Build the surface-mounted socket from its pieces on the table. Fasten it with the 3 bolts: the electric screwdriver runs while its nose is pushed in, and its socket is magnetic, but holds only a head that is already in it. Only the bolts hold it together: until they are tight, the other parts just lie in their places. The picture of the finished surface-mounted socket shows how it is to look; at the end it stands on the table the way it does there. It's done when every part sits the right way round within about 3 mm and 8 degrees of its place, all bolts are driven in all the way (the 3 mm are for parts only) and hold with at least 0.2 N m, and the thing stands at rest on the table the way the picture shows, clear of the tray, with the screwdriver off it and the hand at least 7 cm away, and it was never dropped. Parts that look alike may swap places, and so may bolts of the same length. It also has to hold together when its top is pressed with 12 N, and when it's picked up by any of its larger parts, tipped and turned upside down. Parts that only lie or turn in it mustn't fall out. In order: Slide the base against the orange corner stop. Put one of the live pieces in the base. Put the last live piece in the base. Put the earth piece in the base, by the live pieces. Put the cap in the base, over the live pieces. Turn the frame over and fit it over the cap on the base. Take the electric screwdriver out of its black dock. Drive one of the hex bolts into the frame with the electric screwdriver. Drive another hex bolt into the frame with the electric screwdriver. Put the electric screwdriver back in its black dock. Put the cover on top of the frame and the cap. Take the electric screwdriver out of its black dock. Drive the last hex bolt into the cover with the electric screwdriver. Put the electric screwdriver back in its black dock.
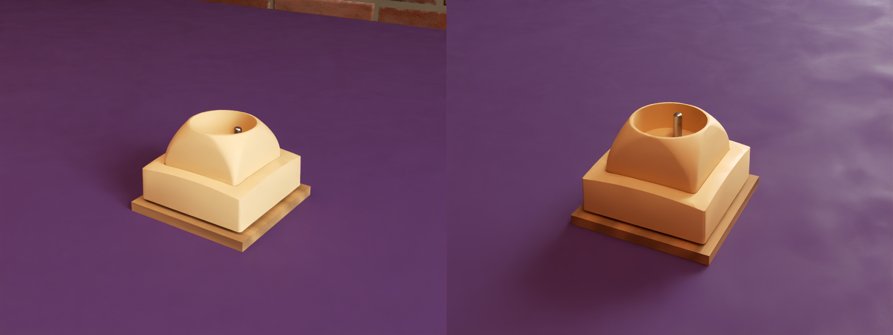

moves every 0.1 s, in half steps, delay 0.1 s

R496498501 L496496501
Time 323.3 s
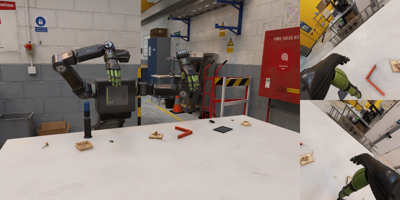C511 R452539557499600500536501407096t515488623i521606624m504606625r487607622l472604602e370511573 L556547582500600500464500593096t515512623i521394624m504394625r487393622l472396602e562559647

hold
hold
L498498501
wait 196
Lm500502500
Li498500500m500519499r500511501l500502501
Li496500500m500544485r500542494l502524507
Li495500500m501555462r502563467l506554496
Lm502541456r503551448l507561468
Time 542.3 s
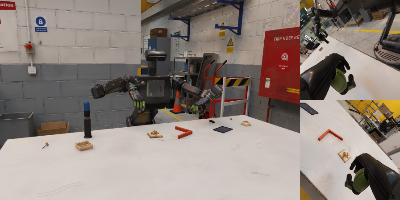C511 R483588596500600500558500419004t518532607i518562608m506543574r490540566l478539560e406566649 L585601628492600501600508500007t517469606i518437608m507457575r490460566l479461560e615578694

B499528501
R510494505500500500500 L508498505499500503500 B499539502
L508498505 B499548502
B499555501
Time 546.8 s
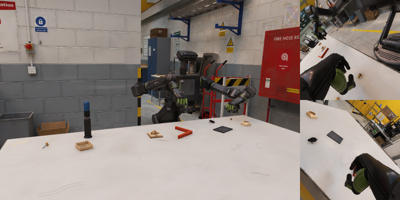C511 R555588626500600501558501419004t518532607i518562608m506543574r490540566l478539560e476566676 L656609658491600500600509501007t517469606i518437608m507457575r490460566l479461560e686582726

L499512503
hold
hold
L501498502
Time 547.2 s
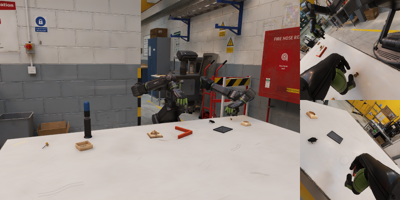C511 R555588625500600501558501419004t518532607i518562608m506543574r490540566l478539560e476566676 L656612658491600500600509501007t517469606i518437608m507457575r490460566l479461560e686583726

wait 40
L503504501
L503510501
L503518501500502500500
L505522502501502502500
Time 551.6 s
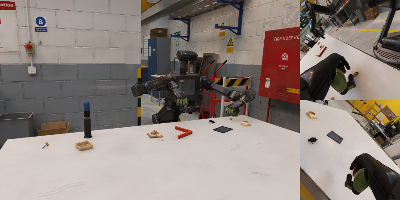C511 R555588625500600501558501419004t518532607i518562608m506543574r490540566l478539560e476566676 L656613658491600500600509501007t517469606i518437608m507457575r490460566l479461560e685584726

L505522502
L504518500
L503512501
L501506502
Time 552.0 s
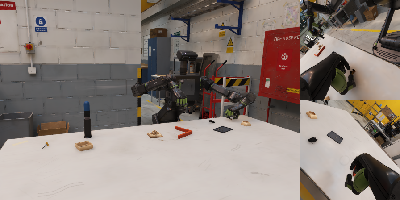C511 R555588625500600501558501419004t518532607i518562608m506543574r490540566l478539560e476566676 L657618658490600501600510500007t517469606i518437608m507457575r490460566l479461560e685586726

hold
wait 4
L501500502
L501502502
L500504500
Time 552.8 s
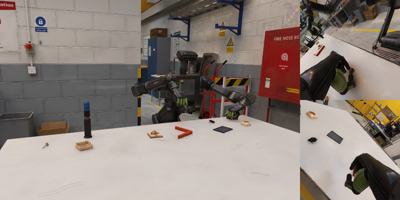C511 R555588625500600501558501419004t518532607i518562608m506543574r490540566l478539560e476566676 L657619658491600501600509500007t517469606i518437608m507457575r490460566l479461560e685586726

hold
L501498502
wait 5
Lt500499500i500501500
L499498503m500500499
Lt500497499i500503499m500500497r500499498l500499498
Lt500497499r500500497l501500497
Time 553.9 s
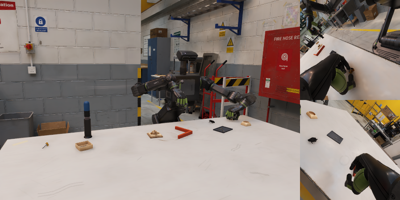C511 R555588625500600501558501419004t518532607i518562608m506543574r490540566l478539560e476566676 L657619657491600501600509500006t518469606i518438608m507457574r490460566l479461560e685586726

Lm500500497l501500497
Lt500498500i500502500m500500497r500500497l500500498
Lm500500497l500500498
Lt500499500m500500497r499499498l500499498
Lt500498500i500501500m500499498r499499498
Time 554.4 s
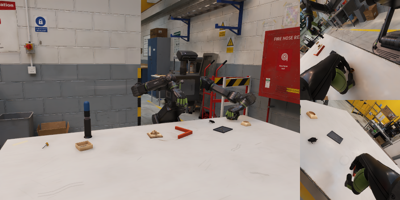C511 R555588625500600501558501419004t518532607i518562608m506543574r490540566l478539560e476566676 L657619658491600501600509500001t518465605i518441607m507457568r490460561l479461555e685586726

L501500502i500501500l500499499
Li500502500r500499499
Lt500499499m500500499
Lt500498499
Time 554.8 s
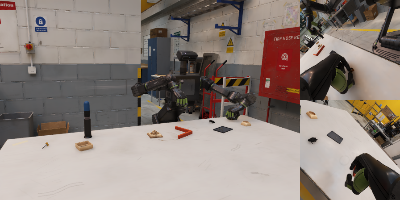C511 R555588625500600501558501419004t518532607i518562608m506543574r490540566l478539560e476566676 L657620657491600501600509500000t518464605i518442607m507456567r490459560l478459554e685586726

Li500502499
L501500502
hold
L499500503
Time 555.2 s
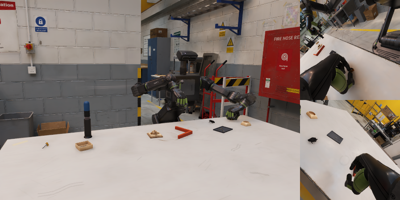C511 R555588625500600501558501419004t518532607i518562608m506543574r490540566l478539560e476566676 L657620657491600501600509500000t518463605i519443607m507456566r490459560l478459554e685586726

L499500503
L501502502
hold
L501500502
Lt500499501
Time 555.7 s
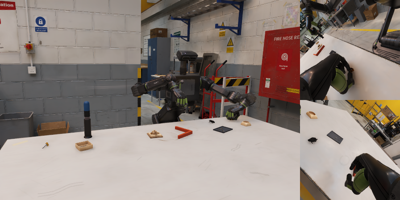C511 R555588625500600501558501419004t518532607i518562608m506543574r490540566l478539560e476566676 L657620657491600501600509500000t518463605i519443607m507456566r490459560l478459554e685587726

hold
hold
Lt500499500
L501500502
hold
hold
hold
hold
hold
hold
hold
hold
hold
hold
hold
hold
hold
hold
hold
hold
hold
Li500502499
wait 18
R504498500499498498500 L501498502
R512502498498494494500 L501496502
R523508494498490490500 L501494502
R542514487498484484500 L499488503
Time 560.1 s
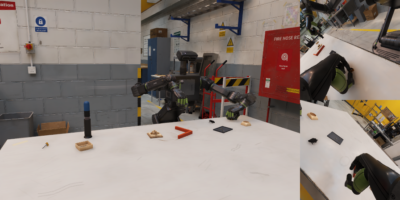C511 R557589625502600500561498421004t518532607i518562608m506543574r490540566l478539560e476567676 L657620658491600501600509500000t518463605i519443607m507456566r490459560l478459554e685586726

R556518484496478478500 L498482501
R560520482495474474500 L497472499500498500500
R561520480494474472500 L491460499500492500500
R561520480494474472500 L482442496497482499500
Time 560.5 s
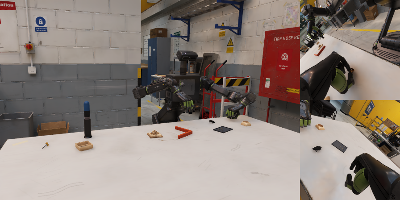C511 R569593621519598500572486432004t518532607i518562608m506543574r490540566l478539560e480573674 L657615657491600501600509502000t518463606i519443607m507456566r490459560l478459554e685585726

R563520479495474474500 L476428492497474497500
R563520479495472474500 L471420490496468495500
R563522479496472472500 L467420487496464495500
R563522479496474472500 L465428485497462497500
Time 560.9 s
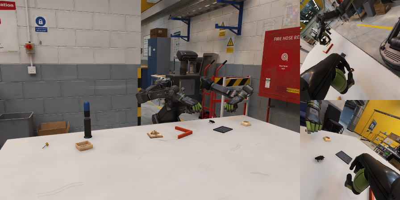C511 R583598616538593502580469449004t518532607i518562608m506543574r490540566l478539560e489581670 L651600655494600497597507522000t518463606i519443607m507456566r490459560l478459554e687580726

R564522478494474472500 L463444486497464497500
R563522479495474474500 L463468486496464495500
R561522480495474474500 L465486485496462495500t501498500
R559520480495476474500 L465494485497462497500e499494498
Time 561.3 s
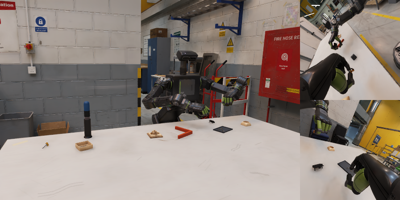C511 R598603611554583509580451466004t518532607i518562608m506543574r490540566l478539560e505591667 L643591651499600493588504548000t518463606i519443607m507456566r490459560l478459554e687578725

R554516484494478479500 L463496486497464497500
R541512489494484485500 L461496487496464495500
R523506494497490491500 L460498485496462495500t500498499
R507500497 L460496485496462495500
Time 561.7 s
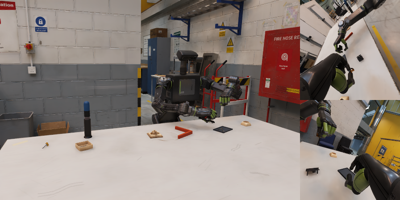C511 R608606608564575516576439479004t518532607i518562608m506543574r490540566l478539560e520593665 L636590647505600491571503570000t518463606i519443607m507456566r490459560l478459554e686577723

L462496484496462495500
L462496484496464495500
R501498502500500500500 L463496486496464495500
L463496486496462495500
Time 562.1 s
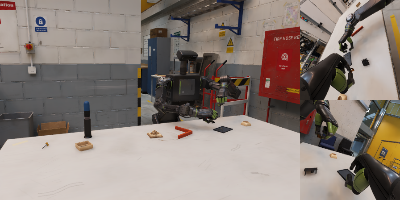C511 R609606607565574516576438480004t518532607i518562608m506543574r490540566l478539560e521593665 L628590643511599491549503587000t518463606i519443607m507456566r490459560l478459554e680575718

L462498484496462495500i500502500
L461498487496464495500
L463502486496464495500
L465510487496462495500
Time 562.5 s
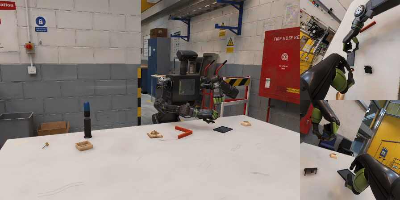C511 R609606607565574516576438480004t518532607i518562608m506543574r490540566l478539560e521592665 L620590640517598492523504597000t518463606i518443608m507456566r490459560l478459554e671573710

L465522487496462495500i500503499
L465534485496464495500
L465542485496464495500
L467542487496466495500t500497499
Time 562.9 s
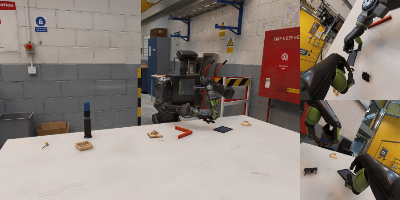C511 R609606607565574516576438480004t518532607i518562608m506543574r490540566l478539560e521592665 L612596636522597495496506600000t518463606i518443608m507456566r490459560l478459554e659574704

L472538489496470495500e448504481
L480528492497478497500
L488514496497486499500e476492492
hold
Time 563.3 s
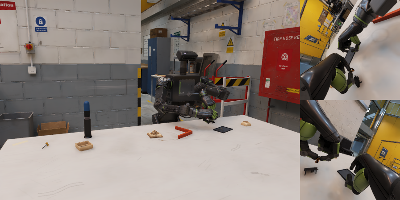C511 R609606607565574516576438480004t518532607i518562608m506543574r490540566l478539560e521593665 L607603634526597498476509597000t518462606i518443608m507456566r490459560l478459554e651575701

L498498501
hold
L501498502
hold
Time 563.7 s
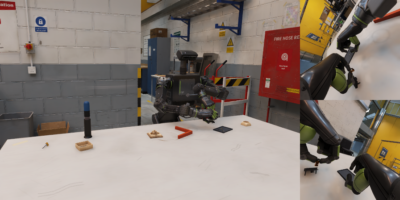C511 R609606607565574516576438480004t518532607i518562608m506543574r490540566l478539560e521592665 L606604633526597498475509596000t518462606i518443608m507456566r490459560l478459554e650574701

B501496500
B503489500
B505481500
B507473499
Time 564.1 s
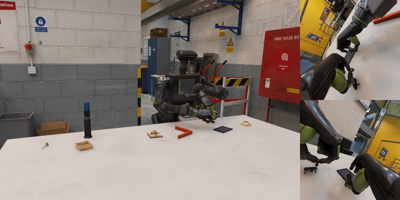C511 R606606605565575516576438480004t518532607i518562608m506543574r490540566l478539560e518592663 L603603631525597497475509596000t518462606i518443608m507456566r490459560l478459554e647574699

B508465499
B510458499
B512451499
B514446498
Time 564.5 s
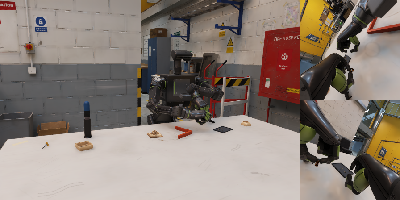C511 R590606594565575516576438480004t518532607i518562608m506543574r490540566l478539560e502592652 L588603621525597497475509596000t518462606i518443608m507456566r490459560l478459554e632574688

B515442498
B515439499
B515436499
B516435498
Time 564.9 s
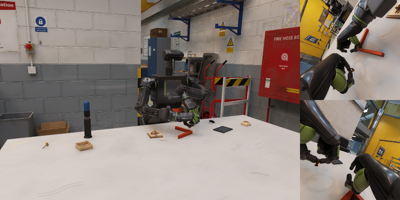C511 R567606579565574516576438479004t518532607i518562608m506543574r490540566l478539560e480592637 L565604605526597497476509597000t518462606i518443608m507456566r490459560l478459554e609574672

B516435498
B516436499
B516438499
Li501503498 B515441498
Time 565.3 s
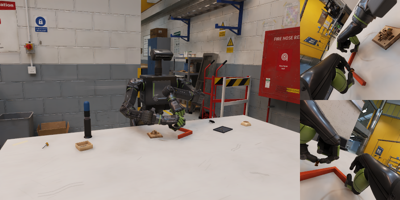C511 R542606562565574515576438479004t518532607i518562608m506543574r490540566l478539560e456592621 L540604588526597497476509597000t518462606i518443608m507456566r490459560l478459554e585574656

B514445498
B512450499
B511456499
B509463499
